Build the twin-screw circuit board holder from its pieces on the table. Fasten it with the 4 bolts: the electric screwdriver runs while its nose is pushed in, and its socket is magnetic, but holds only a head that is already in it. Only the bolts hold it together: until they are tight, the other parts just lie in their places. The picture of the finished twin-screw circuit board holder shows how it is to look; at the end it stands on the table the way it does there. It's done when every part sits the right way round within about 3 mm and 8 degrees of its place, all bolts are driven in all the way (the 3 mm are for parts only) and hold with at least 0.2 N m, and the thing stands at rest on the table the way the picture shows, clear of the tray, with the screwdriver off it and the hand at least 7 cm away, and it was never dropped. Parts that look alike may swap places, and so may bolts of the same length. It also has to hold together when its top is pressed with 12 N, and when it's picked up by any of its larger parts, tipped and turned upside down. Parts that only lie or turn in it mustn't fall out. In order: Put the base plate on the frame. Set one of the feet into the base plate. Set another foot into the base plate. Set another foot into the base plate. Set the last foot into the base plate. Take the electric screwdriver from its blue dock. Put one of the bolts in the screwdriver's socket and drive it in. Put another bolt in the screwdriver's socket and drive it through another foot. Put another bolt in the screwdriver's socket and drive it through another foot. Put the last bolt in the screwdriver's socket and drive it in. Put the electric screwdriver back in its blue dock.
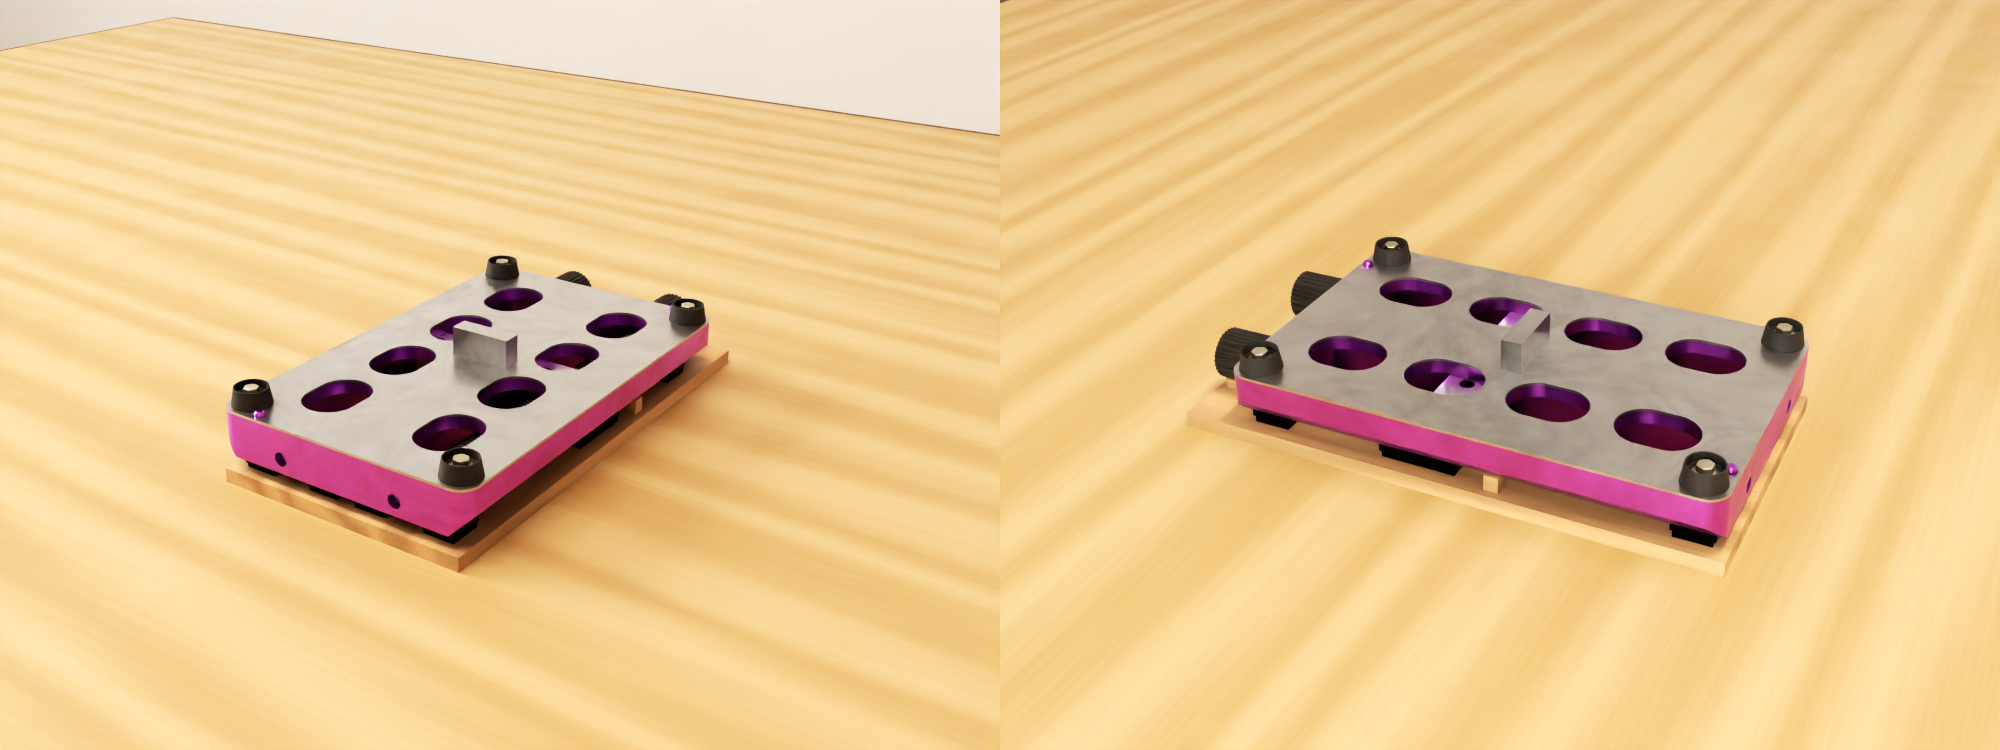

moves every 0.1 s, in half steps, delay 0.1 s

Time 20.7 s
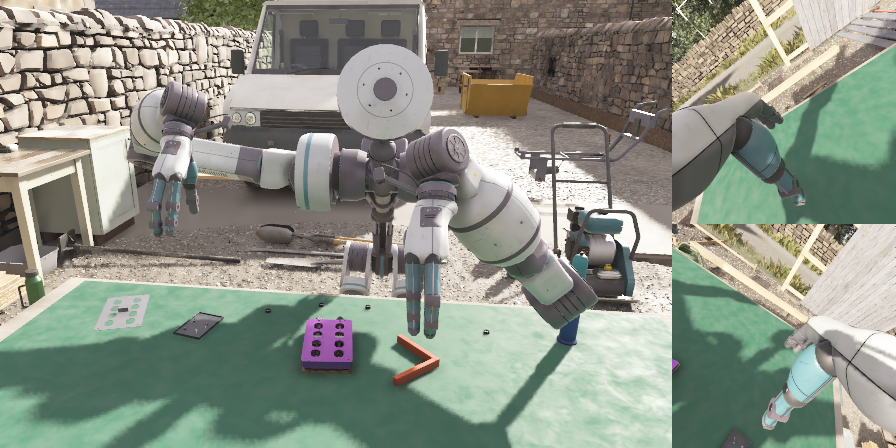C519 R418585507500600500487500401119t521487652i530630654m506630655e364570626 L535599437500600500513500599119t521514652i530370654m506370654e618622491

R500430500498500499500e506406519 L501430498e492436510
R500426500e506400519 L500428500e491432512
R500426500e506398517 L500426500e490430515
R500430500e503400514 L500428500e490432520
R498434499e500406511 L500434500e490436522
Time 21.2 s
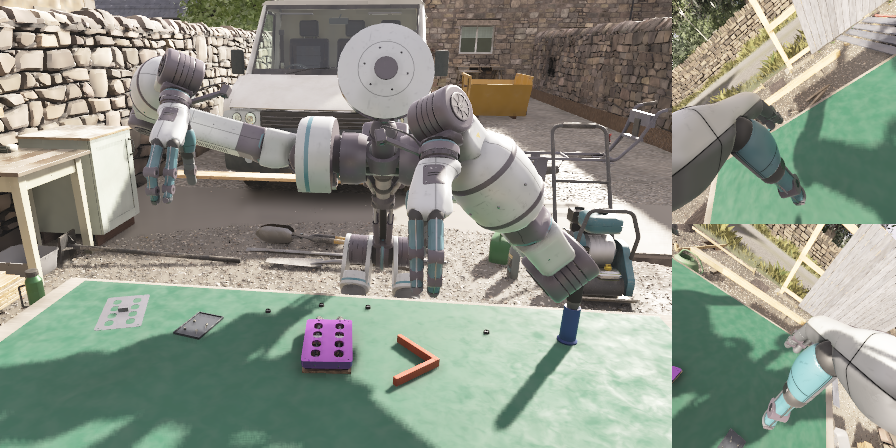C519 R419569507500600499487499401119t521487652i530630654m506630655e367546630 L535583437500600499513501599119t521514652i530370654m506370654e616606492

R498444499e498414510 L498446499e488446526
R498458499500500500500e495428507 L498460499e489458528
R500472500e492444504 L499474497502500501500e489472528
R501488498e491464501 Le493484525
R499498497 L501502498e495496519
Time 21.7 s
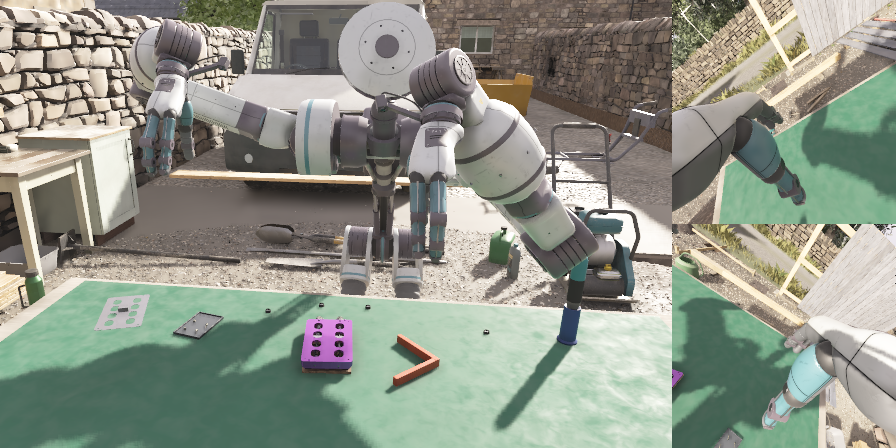C519 R419555507500600500487500401119t521487652i530630654m506630655e370527633 L535569437500600500513500599119t521514652i530370654m506370654e614594493

hold
R500502500500500500500
hold
hold
hold
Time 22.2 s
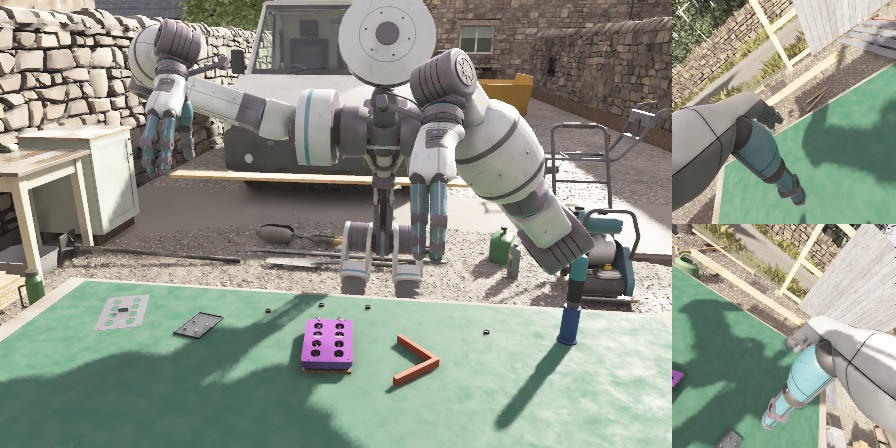C519 R419555507500600500487500401119t521487652i530630654m506630655e369524633 L535569437500600500513500599119t521514652i530370654m506370654e614594496

hold
hold
hold
B495499500
B486497500
B475495500
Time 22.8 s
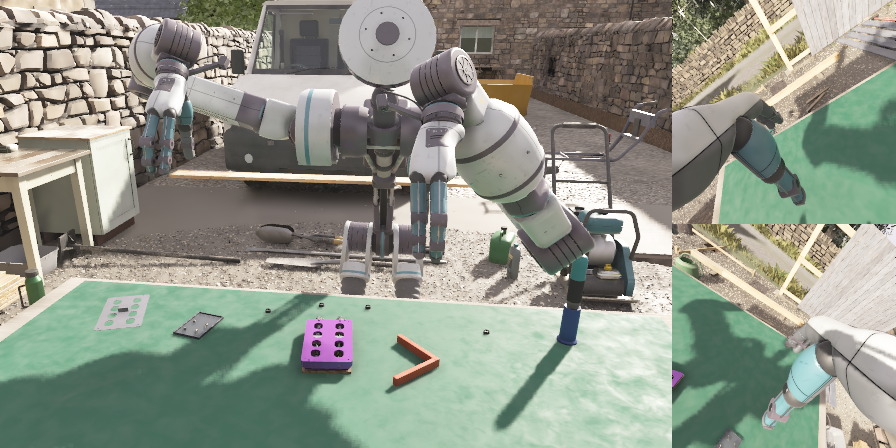C519 R419555507500600500487500401119t521487652i530630654m506630655e369524634 L535569437500600500513500599119t521514652i530370654m506370654e614594496

B464493500
B454492500
L499494508 B446490500
B440489500
B435487500
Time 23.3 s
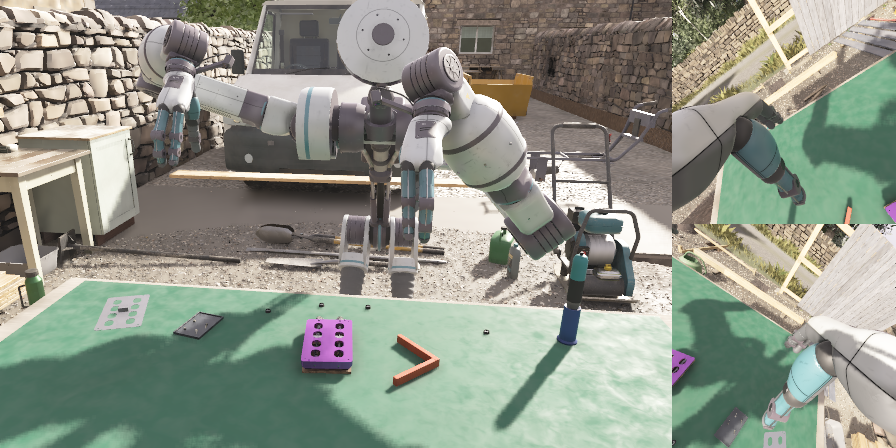C519 R417555529500600500487500401119t521487652i530630654m506630655e368523652 L534569459500600500513500599119t521514652i530370654m506370654e613594515

B430487500
B428486500
B427486500
B428486500
B430487500
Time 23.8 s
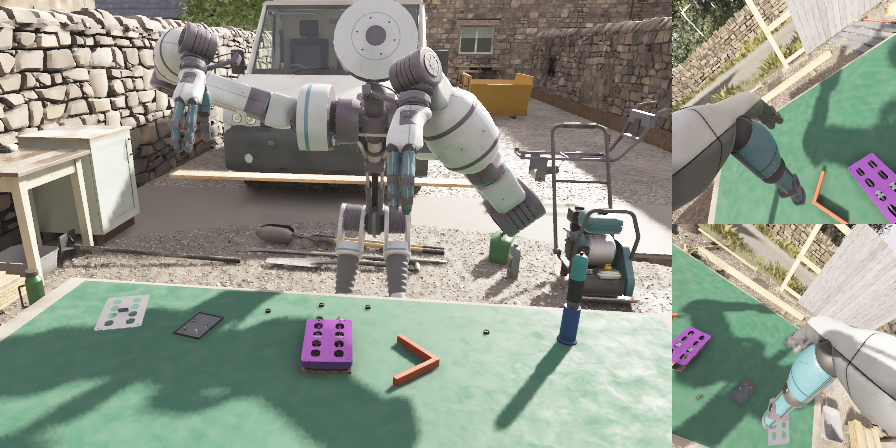C519 R415554565500600500487500401119t521487652i530630654m506630655e366524687 L532569495500600500513500599119t521514652i530370654m506370654e610594550

B435488499
B441489499
B448490500
B456492500
B466493500
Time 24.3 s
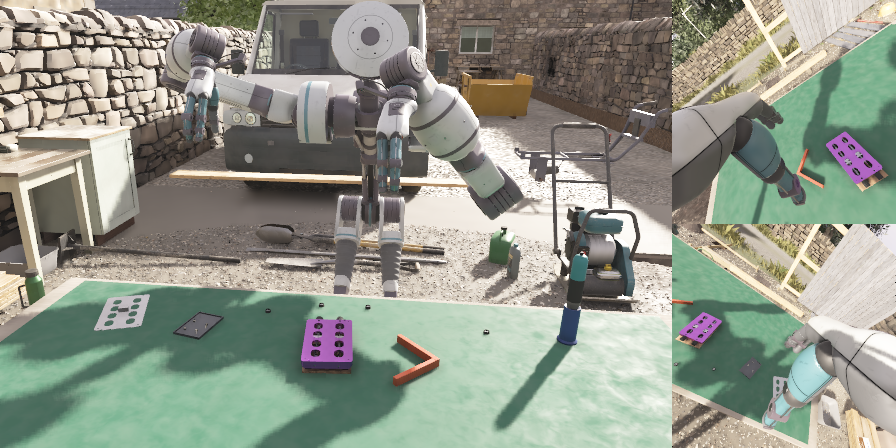C519 R414554596500600499487499401119t521487652i530630654m506630655e364524720 L530568526500600500514500599119t521514652i530370654m506370654e609594582

B476495500
B487497500
hold
hold
hold
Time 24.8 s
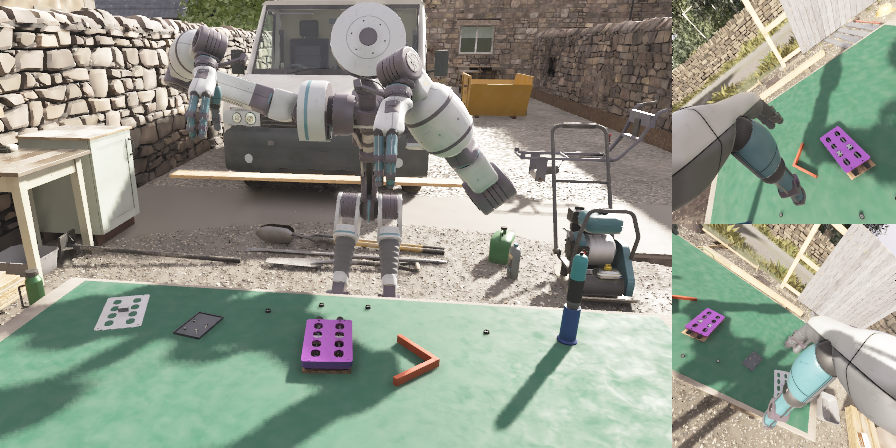C519 R413554605500600499487499401119t521487652i530630654m506630655e363524731 L529568535500600500514500599119t521514652i530370654m506370654e608594593

hold
hold
hold
hold
hold
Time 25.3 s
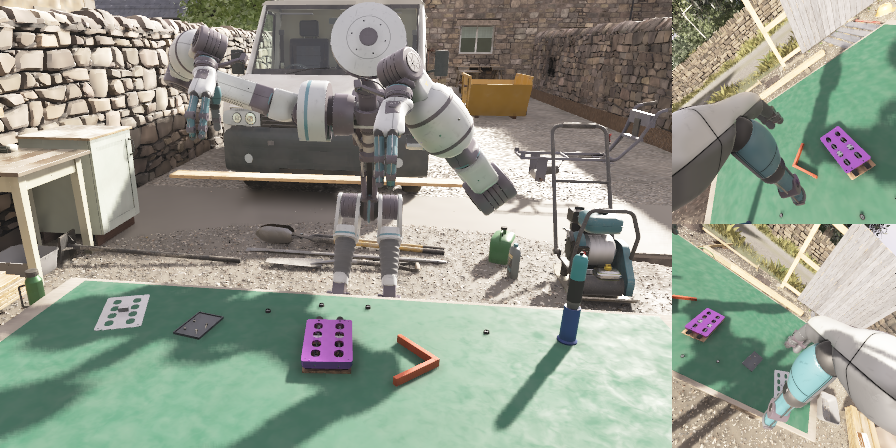C519 R413554605500600500487500401119t521487652i530630654m506630655e363524731 L529569535500600500514500599119t521514652i530370654m506370654e608594592

hold
hold
hold
hold
hold
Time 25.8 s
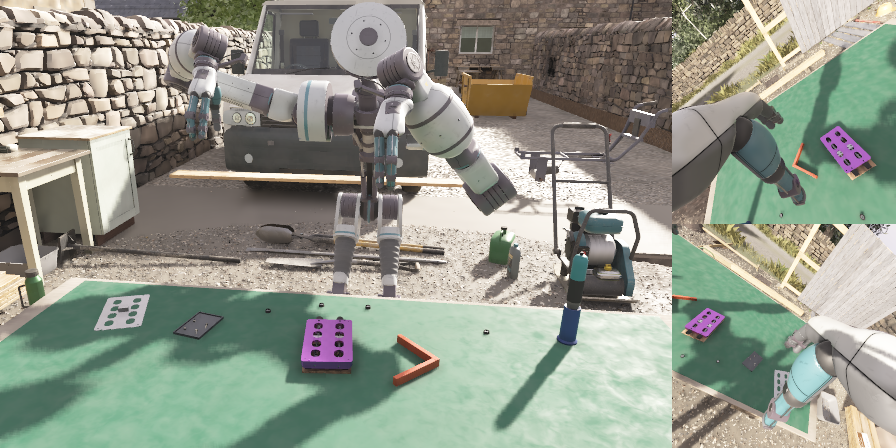C519 R413554604500600500487500401119t521487652i530630654m506630655e363524731 L529569534500600500514500599119t521514652i530370654m506370654e608594593

hold
Li499500500m500506500
Li496500500m500535495
Li494500499m501565470
Li493500499m502561449
Lm503535448
hold
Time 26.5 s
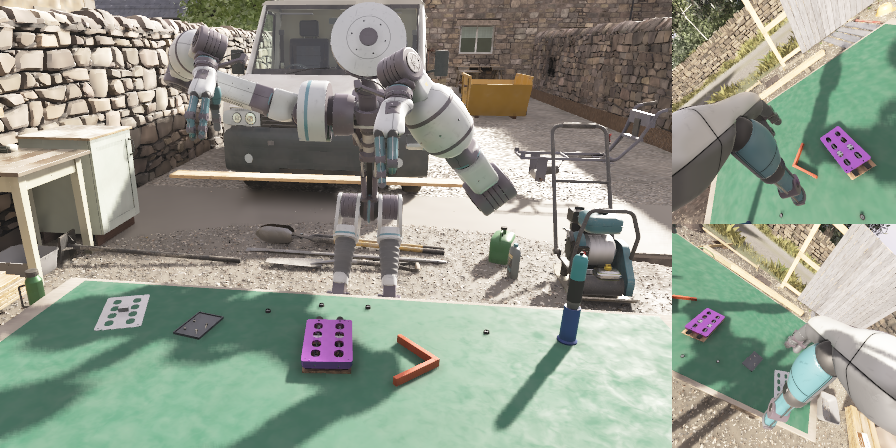C519 R413554604500600500487500401119t521487652i530630654m506630655e363524731 L529569534500600500514500599090t521514652i524371653m507435624e608594593

hold
Lm500501497
hold
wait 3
Ri499500500m500497500
Ri497500500m500476497
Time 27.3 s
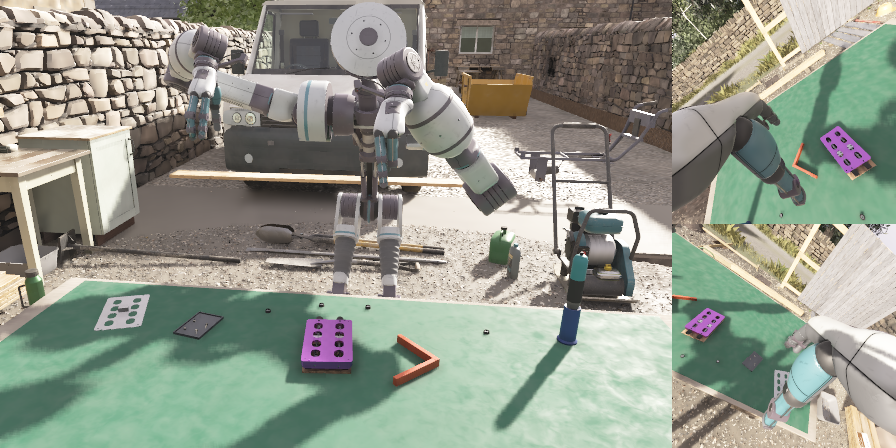C519 R413554604500600500487500401119t521487652i530630654m506630655e363524731 L529569534500600500514500599085t522514652i521370653m508446593e608594593

Ri494500500m501442479
Ri493500499m502433450
Rm502455446
Rm502484463
Rm501497486
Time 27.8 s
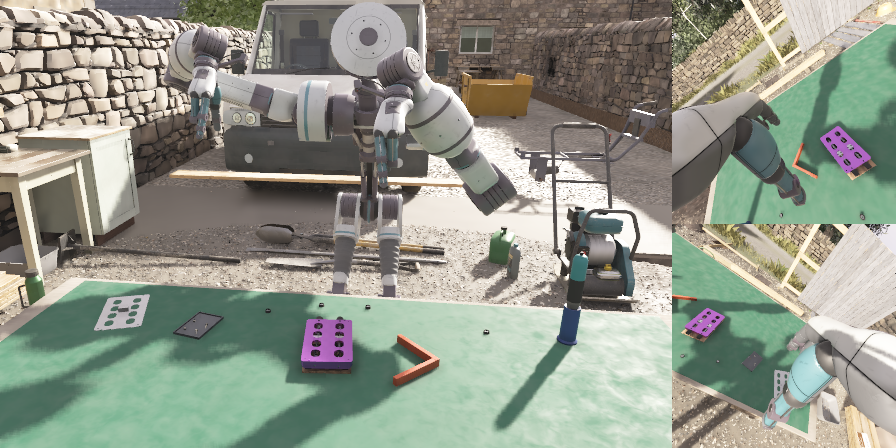C519 R413554604500600500487500401084t521486652i522626654m508556601e363524731 L529569534500600500514500599085t522514652i521370653m508446593e608594593

Rm500499496
hold
Rm500500499
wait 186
Rt500501500i499498500 Lt500499500i500508502
R497508497t500504501i500495500 L506506500t500495501i500512502e514500503
R492516493t500507501i500493500 L513514500497502501500t500492501i500513501e531500508
R485530488500498500500t500510501i500494499 L523524500496504500500t500491501i500511500e555502514
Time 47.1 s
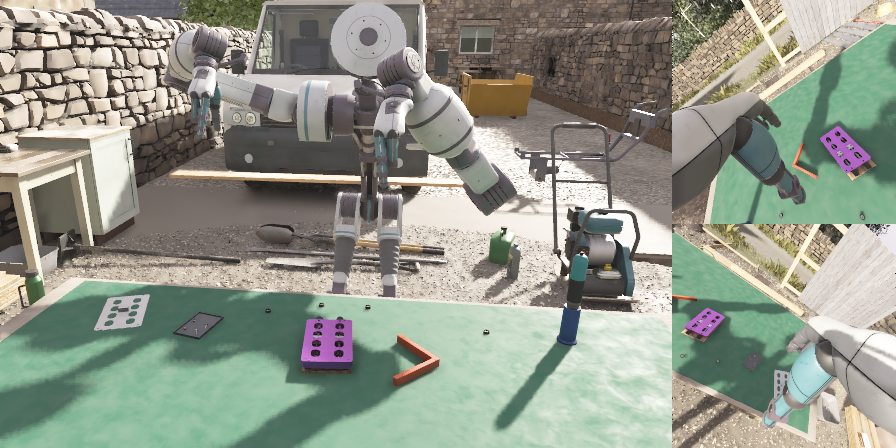C519 R413555604500600500487500401079t522488652i521619656m508554593e363524731 L529569535500600500514500599079t522512652i521378654m508446593e608594593

R480538486t500511500i500494498 L530534500495504502500t500490500i500510500e571500522
R471552481498496499500t500511500i500494499 L537546503495506502500t500490500i500510499e593498531
R467560475498496499500t500510500i500492500 L544552504492508504500t499489500i500511494e609494541
R460576470498494499500t500510500i500491496 L554564505490508505500t499489500i501510488e608516553
R455578466497494501500t500509497i501490490 L560568505489510507500t500490497i502509484
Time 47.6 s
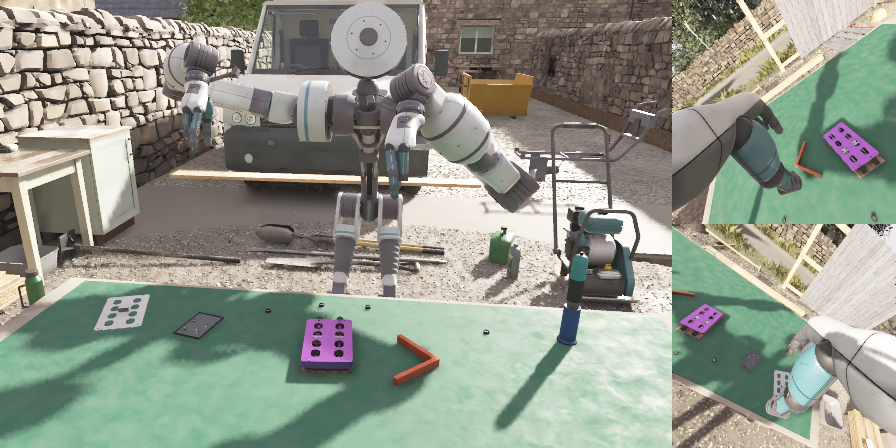C519 R407566600501600499489499401057t522504653i522609655m508554593e360534729 L537578535499600495518505598054t522496653i522397652m508446593e627593599

R451588467497494501500t501510490i502490485 L562578504489510507500t502490490i503508487
R451588467497492501500t502511484i502491485 L563578502489510507500t502489483i502509493
R449588466497492501500t502508486i502491491 L563578502490508505500t502491484i501509498
R449586466499494502500t501507490i502491497e498528495 L563578502490508503500t501492490i501504500
R451584467499494502500t500507495i500497499 L564574500490506503500t500491496i500503500
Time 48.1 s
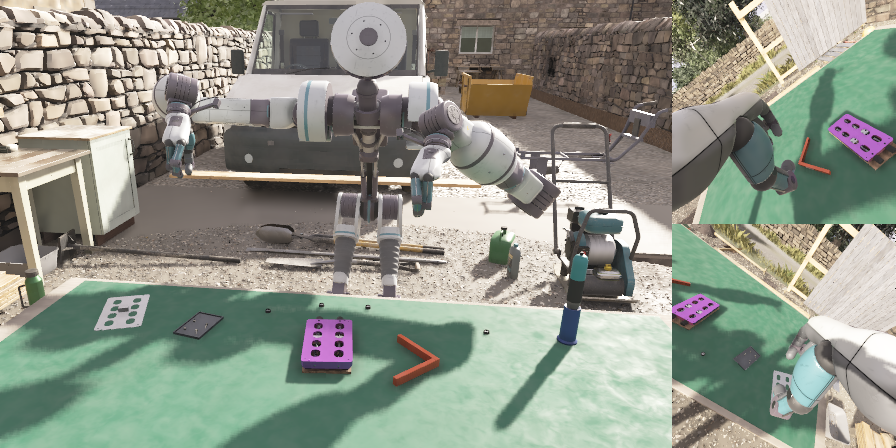C519 R395586592501600497495497400031t524522638i525591636m508554593e358557725 L552597535494599485525516595028t524478637i525413635m508446593e650604616

R452580467499494504500t500509498i500497500 L565572503492506504500t500498501m500500499
R453580465497494501500t500499501i500498499 L568570502494504504500t500497501i501507498m500500497
R449584464497494501500t500503501i501492498m500500497 L566576499497504503500t501489496i502514495m500501496
R449584464496494499500t501511495i503485494m500499496e504450467 L563578498497502501500t502485493i503515494m500500496
R451584465497494501500t502516493i503484494m500500496 L560578499t500499499i499494502m500500502e542506569
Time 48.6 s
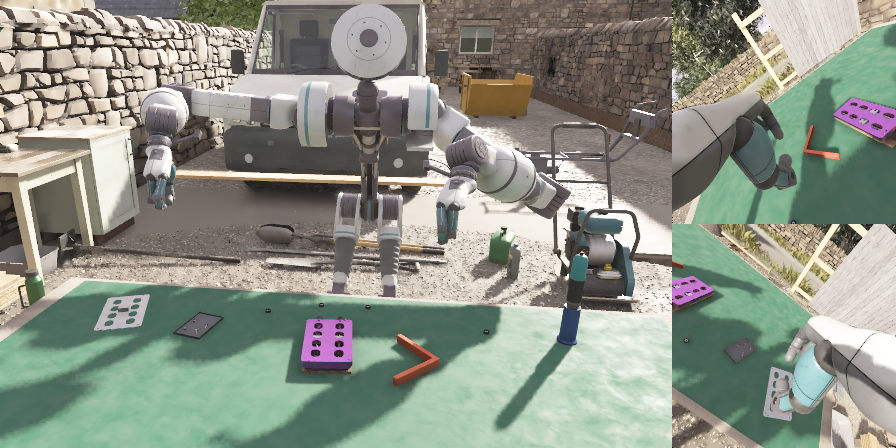C519 R383607583501600497501497400021t524528635i526583634m508554592e358545723 L568615535491598480530522593014t524468634i527422633m508446591e666610635

R452586467497494501500t500501500i499506503m500500503 L561578502500498500500
R454592468497494501500m500500503 L561582504503496499500t499507503
R455586466t499493503m500500503 L559574501503494499500
R456582464497496501500 L555574501505492498500
R458582465498496499500i500501500 L554572499508490496500
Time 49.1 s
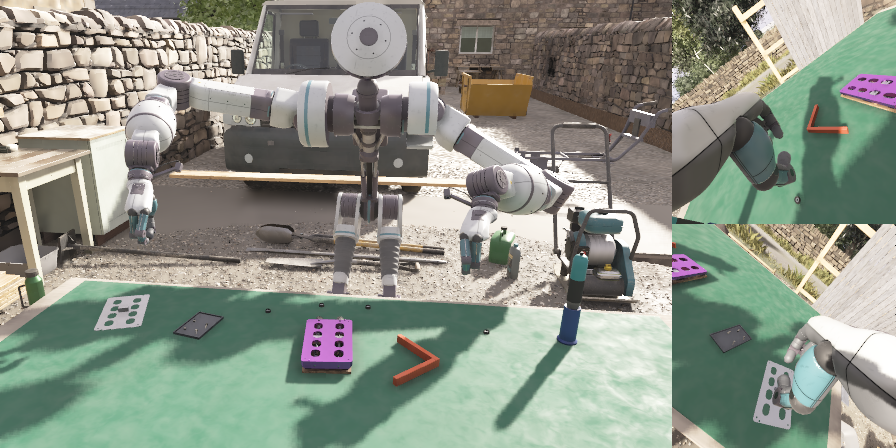C519 R371629575501600496506496400014t524534633i526583635m508554592e360537710 L583634535492598480528521594015t524467633i526417635m508446592e675611650

R459582467498496499500e508510434 L552570498510490497500
R460580470497496501500 L550568497512488496500
R463576469 L548564499512488496500
R467568473 L541556498513488494500
R476558478500498500500 L533546497510488495500
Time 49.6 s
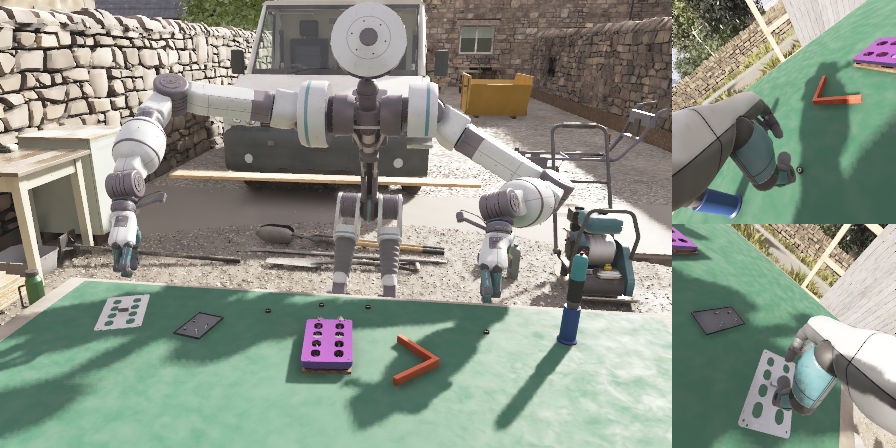C519 R360649568501600495509495401016t524533633i526584635m508554593e361541695 L596651535496599488520512597016t524467633i526417635m508446592e677612655

R487540484 L523534496508490496500
R493524491 L515522499505494498500
R495510496497500501500 L509510499
L504502501
Le503492497
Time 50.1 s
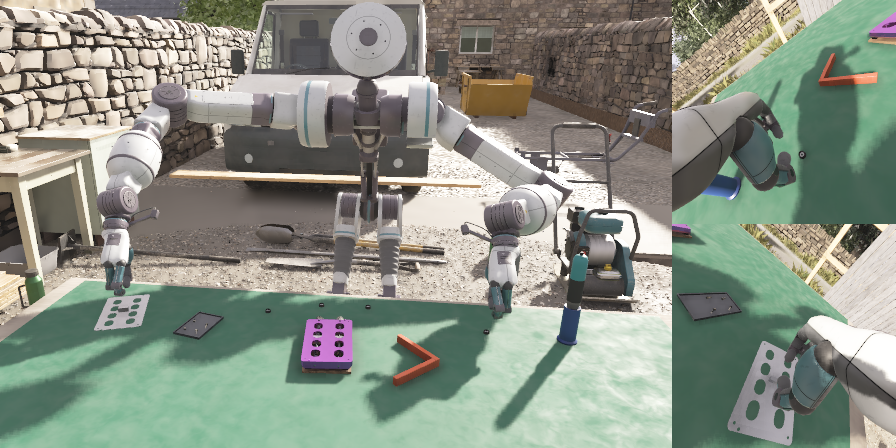C519 R356658564501600496510495401016t524533633i526584635m508554593e362547689 L602659535499600494513506599016t524467633i526417635m508446592e677614655

hold
hold
hold
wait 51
R500502500t500502500i500498500
R499508497t500505500i500495500
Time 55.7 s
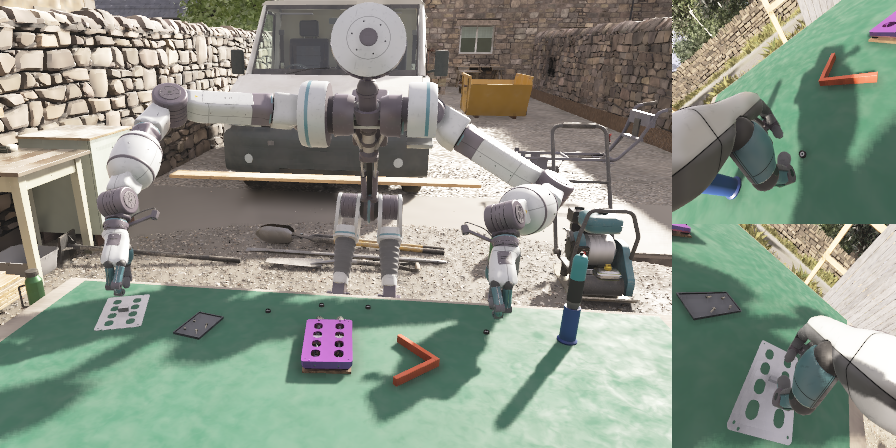C519 R356659564500600495510495401015t524533633i526584635m508554593e362548689 L602659535499600494513506599016t524467633i526417635m508446592e677613655

R497518497i500495500
R493530497i501496500
R492538499i500498500
R494540500t500501500
R494536498t500499499i500497499
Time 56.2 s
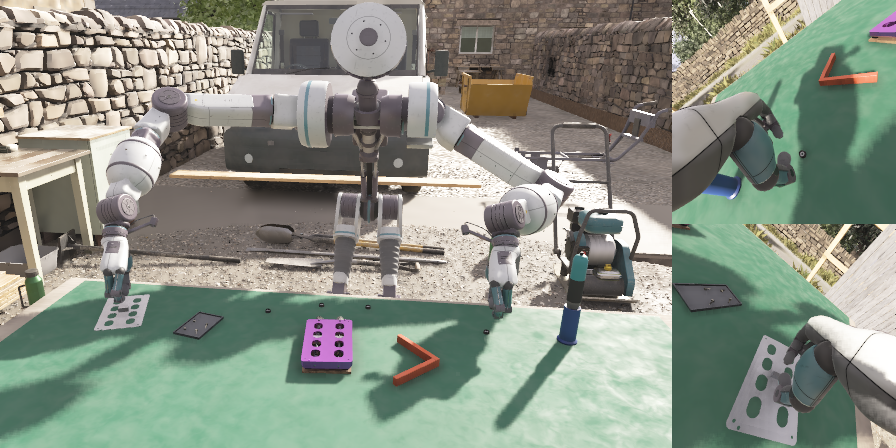C519 R355665564500600495510495401008t524538633i526578636m508554593e362551687 L602659535499600494513506599016t524467633i526417635m508446592e677613655

R497528497t500503498i501494497m500500497
R499522497t500501500i500501500m500501500
R499514497t500500501i500503501
Rm500500502
hold
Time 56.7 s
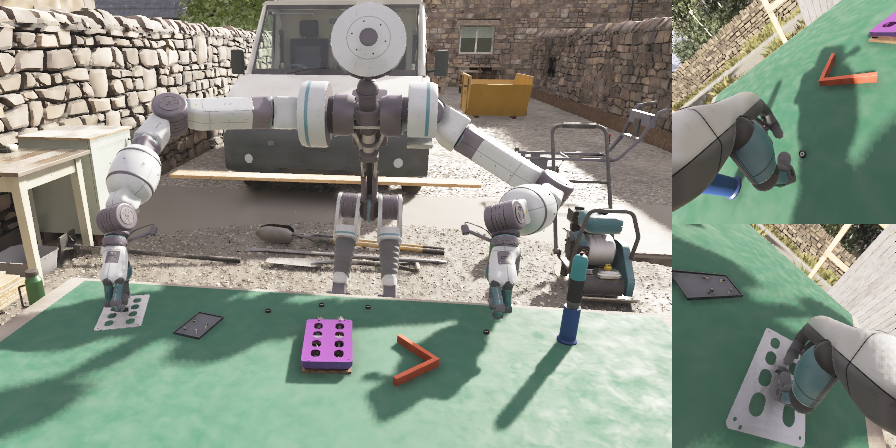C519 R354671563500600495510495401006t524539633i527577635m508555592e362555684 L602659535499600494513506599016t524467633i526417635m508446592e677613655

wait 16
R500502500
R502504501
R502506501
R502506501
R500506500
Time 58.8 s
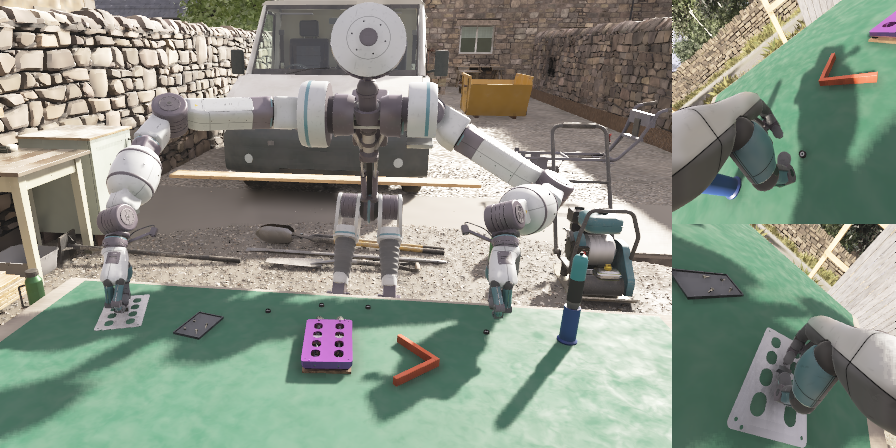C519 R354672563500600495510495401007t524539633i527578635m508554593e363555684 L602659535499600494513506599016t524467633i526417635m508446592e677613655

R500504500
R500504500
R500504500
R500504500
R500506500
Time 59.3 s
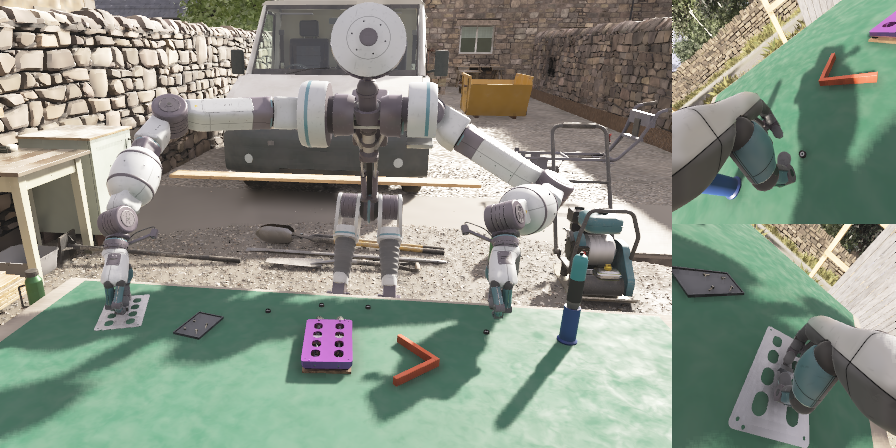C519 R354673563500600495510495401007t524539633i527578635m508554593e363556684 L602659535499600494513506599016t524467633i526417635m508446592e677613655

R500506500
R500506500
R500500500
hold
hold
hold
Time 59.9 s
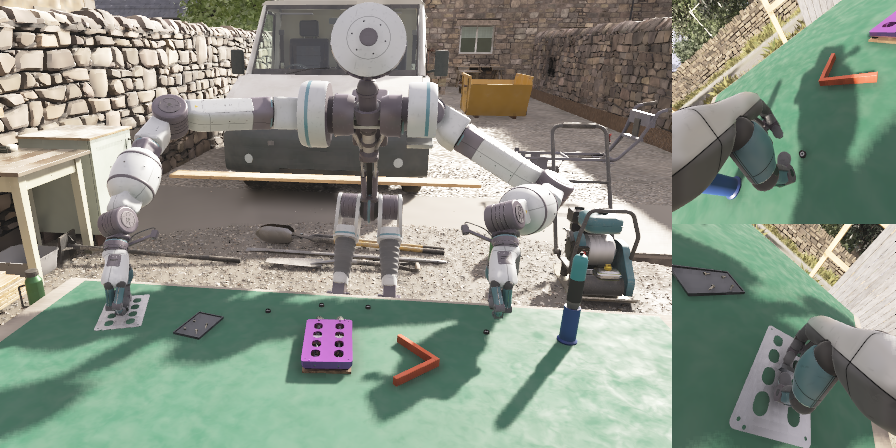C519 R355673563500600495510495401007t524539633i527578635m508554593e363557684 L602659535499600494513506599016t524467633i526417635m508446592e677613655

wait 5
Rt500502500i500499500
Rt500506500i500496500
Ri500495500
Ri500495500
Rt500502500i501495500
Rt500502500i501495500
